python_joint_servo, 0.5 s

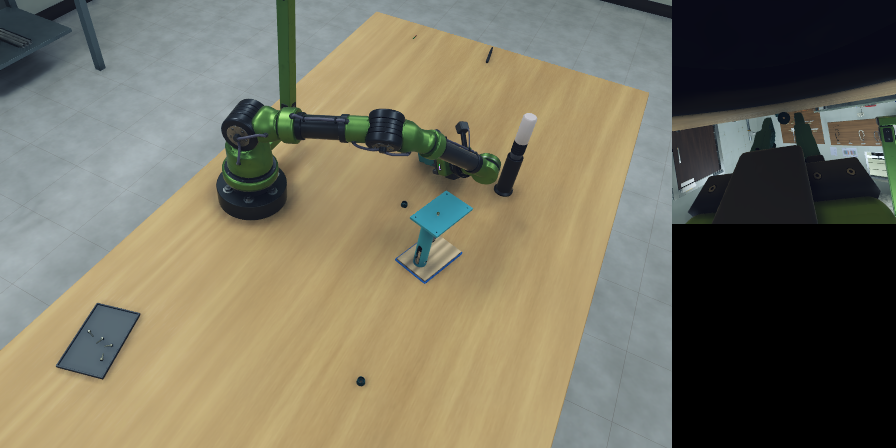R joints -10 74 36 62 -12 100 24, 322 356 782, -77 45 -46, -50 -87 0, 30. Camera 613 -773 1724, -30 61 -74, 87 48 4
arm.servo_j([-0.173, 1.294, 0.627, 1.080, -0.213, 1.745, 0.416])
arm.gripper.move(0.030)

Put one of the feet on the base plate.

arm.servo_j([-0.223, 1.084, 0.586, 1.277, -0.220, 1.444, 0.631])
